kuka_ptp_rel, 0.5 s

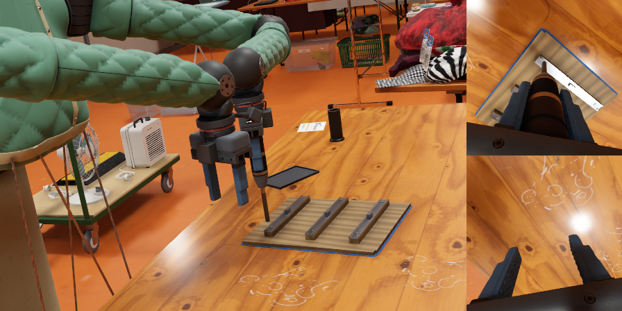R joints 96 48 -113 119 -96 72 0, 660 -192 201, 0 0 -100, 94 -34 0, 60. L joints 68 37 -83 119 71 -92 -80, 623 55 181, 0 1 -100, -34 94 1, 35. Torso joints 759. Camera 1190 -1274 635, -41 87 -29, 91 38 -15

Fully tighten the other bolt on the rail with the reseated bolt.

L: PTP_REL {A1 -0.46, A2 0.05, A3 -0.30, A4 -0.94, A5 -0.63, A6 0.66, A7 -0.86}
L: GRIP(0.0)
